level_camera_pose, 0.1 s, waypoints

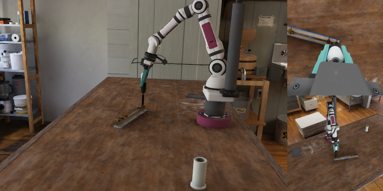R 3 305 1437, -24 97 8, 26 -2 97, 30. Camera 470, 1 25 97, 100 -2 0
R501576609476597508526498597030

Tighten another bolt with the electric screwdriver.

R501577609476597507525499597020
